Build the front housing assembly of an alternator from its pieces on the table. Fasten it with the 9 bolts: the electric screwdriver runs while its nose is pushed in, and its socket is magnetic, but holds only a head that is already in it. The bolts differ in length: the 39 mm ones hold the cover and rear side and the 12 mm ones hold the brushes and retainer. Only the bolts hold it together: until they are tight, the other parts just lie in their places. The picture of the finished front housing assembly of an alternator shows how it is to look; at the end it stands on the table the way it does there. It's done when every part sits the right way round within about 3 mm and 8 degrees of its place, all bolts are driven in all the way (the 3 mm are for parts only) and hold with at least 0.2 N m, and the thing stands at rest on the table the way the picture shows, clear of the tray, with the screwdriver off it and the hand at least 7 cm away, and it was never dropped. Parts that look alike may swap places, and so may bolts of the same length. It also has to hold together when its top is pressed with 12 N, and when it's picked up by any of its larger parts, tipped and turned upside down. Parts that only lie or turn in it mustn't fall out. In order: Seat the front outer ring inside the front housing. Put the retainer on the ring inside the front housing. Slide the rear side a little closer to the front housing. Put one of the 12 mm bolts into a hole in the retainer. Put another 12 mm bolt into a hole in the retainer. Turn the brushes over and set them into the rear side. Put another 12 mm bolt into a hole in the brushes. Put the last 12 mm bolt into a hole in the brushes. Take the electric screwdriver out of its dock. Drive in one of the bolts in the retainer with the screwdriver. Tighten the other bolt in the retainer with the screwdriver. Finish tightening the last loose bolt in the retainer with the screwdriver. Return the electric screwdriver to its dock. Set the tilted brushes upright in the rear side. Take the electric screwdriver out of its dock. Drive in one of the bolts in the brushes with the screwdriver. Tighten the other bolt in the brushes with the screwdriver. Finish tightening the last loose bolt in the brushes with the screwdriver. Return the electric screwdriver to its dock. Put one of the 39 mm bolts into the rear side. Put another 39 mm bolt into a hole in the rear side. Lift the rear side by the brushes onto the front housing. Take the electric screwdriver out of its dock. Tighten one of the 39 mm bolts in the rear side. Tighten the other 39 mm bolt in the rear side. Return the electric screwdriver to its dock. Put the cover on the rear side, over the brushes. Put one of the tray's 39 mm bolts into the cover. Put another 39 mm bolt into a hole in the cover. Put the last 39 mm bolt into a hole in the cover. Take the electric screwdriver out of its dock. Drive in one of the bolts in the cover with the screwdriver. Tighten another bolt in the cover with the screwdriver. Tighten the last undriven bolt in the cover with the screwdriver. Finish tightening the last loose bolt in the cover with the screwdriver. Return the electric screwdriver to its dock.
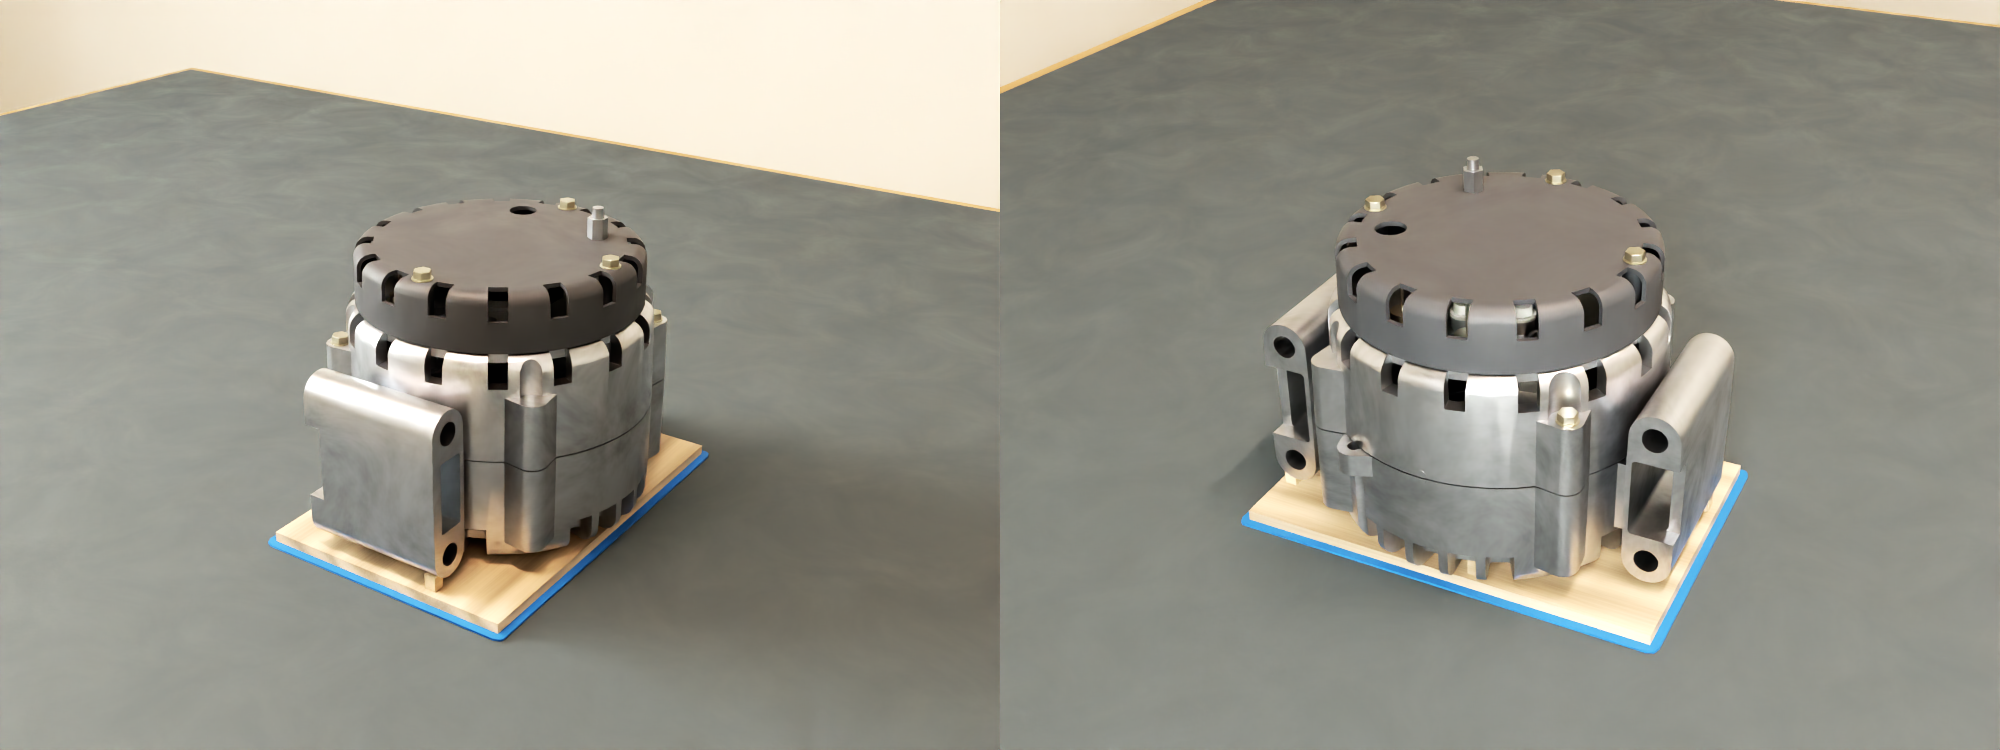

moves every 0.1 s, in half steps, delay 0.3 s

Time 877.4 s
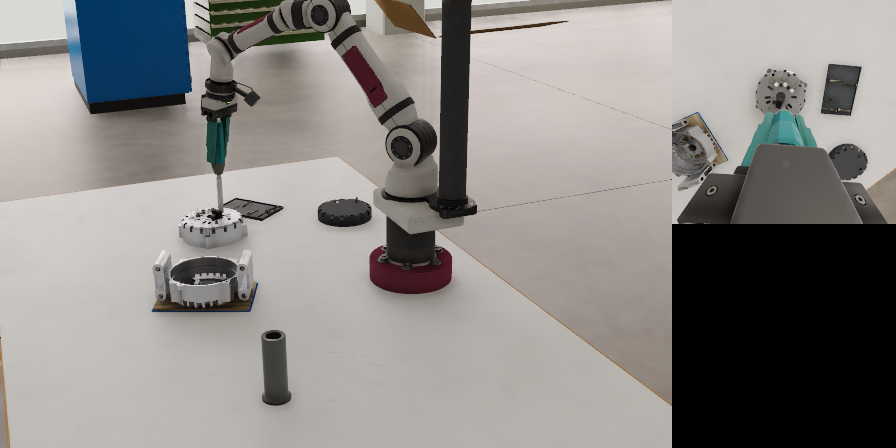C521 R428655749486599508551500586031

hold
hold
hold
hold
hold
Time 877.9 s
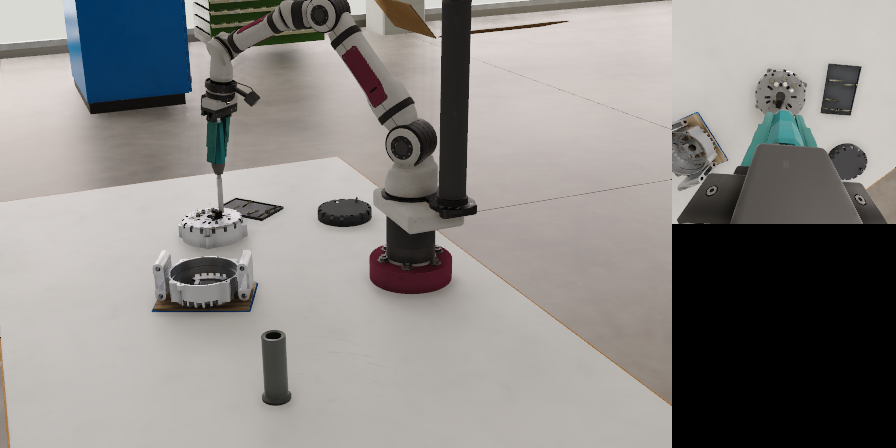C521 R428655749487599508551500586031

hold
hold
hold
hold
hold
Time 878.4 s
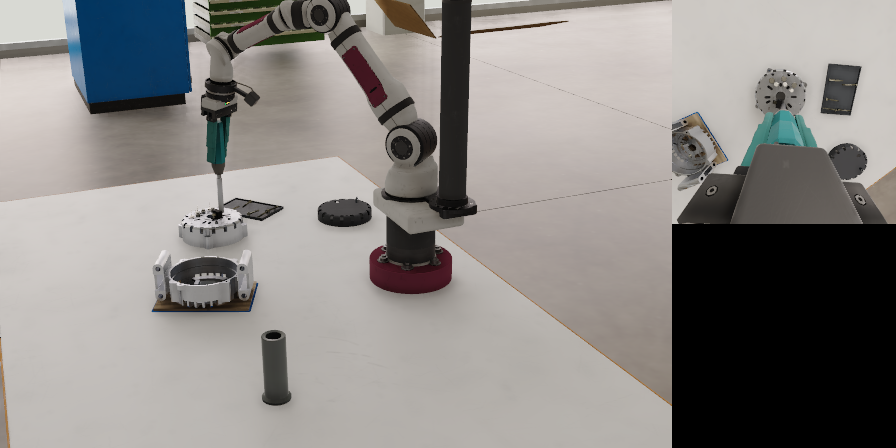C521 R428655749487599508551500586031

hold
hold
hold
hold
hold
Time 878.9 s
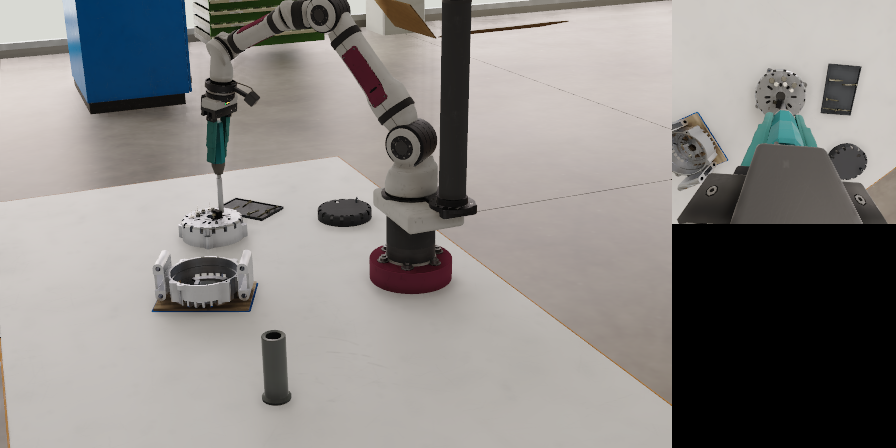C521 R428655749487599508551500586031

hold
hold
hold
hold
hold
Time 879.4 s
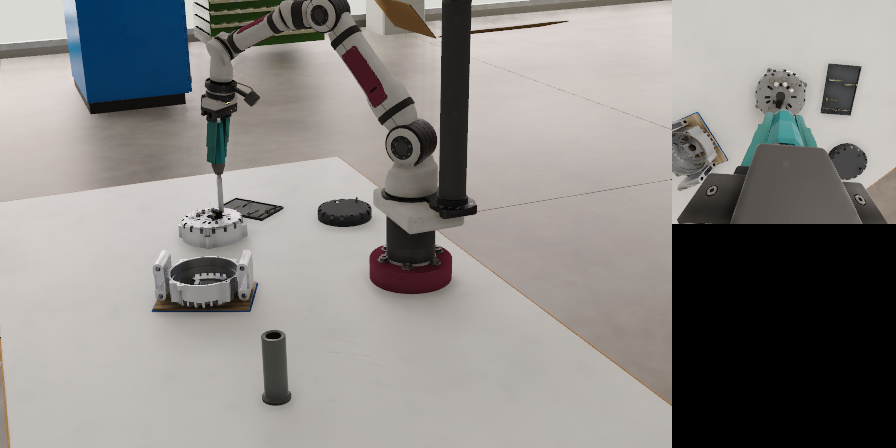C521 R428655749487599508551500586031

hold
hold
hold
hold
hold
